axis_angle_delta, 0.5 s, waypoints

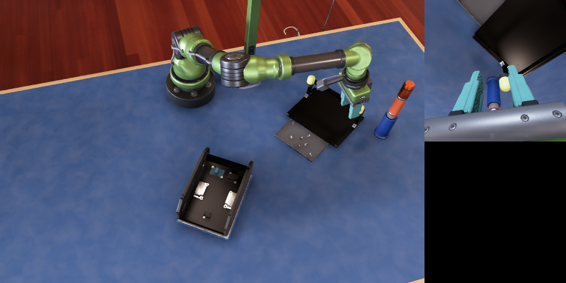R 315 412 145, 0 19 -98, -100 -2 0, 40. Camera 962 -178 1086, -55 15 -82, 26 97 0

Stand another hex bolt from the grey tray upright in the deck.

position: -1.2 -10.3 -8.3; rotation: -0.31 -0.08 0.95 28.1; gripper: 3.6
